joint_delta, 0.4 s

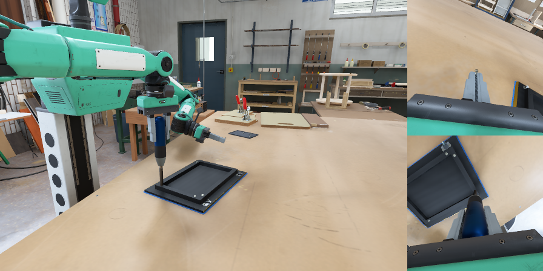R joints 90 38 -93 118 -91 87 -75, 485 -119 188, 0 0 -100, -42 -91 0, 34. L joints 27 53 -70 127 -29 -82 -77, 531 274 74, 92 25 -31, 31 -94 16, 2. Torso joints 613. Base. Camera 913 -687 391, -43 86 -28, 90 44 0

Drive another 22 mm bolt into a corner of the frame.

R498501498502495498502466 L515389429436310430423498 B500500500
